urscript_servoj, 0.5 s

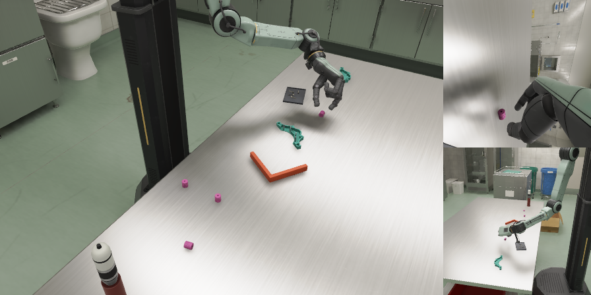R joints -36 9 70 -62 -77 33, 549 78 809, 0 -78 -63, 100 -1 2, 18, tips 19 31 148, 20 82 150, 8 53 89, -14 48 80. Torso joints 755. Base. Camera 694 -1130 1542, -33 71 -63, 91 41 -1
servoj([-0.6205, 0.1489, 1.2143, -1.0862, -1.3407, 0.5773])
rq_move(216)
set_thumb([0.019, 0.031, 0.148])
set_index([0.020, 0.082, 0.150])
set_middle([0.008, 0.053, 0.089])
set_ring([-0.014, 0.048, 0.080])
set_torso([0.755])
set_base([0.000, 0.000, 0.0000])

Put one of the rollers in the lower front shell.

servoj([-0.6361, 0.2480, 1.0116, -1.1216, -1.4189, 0.6908])
set_thumb([0.019, 0.031, 0.149])
set_index([0.019, 0.082, 0.150])
set_base([0.000, 0.000, -0.0003])
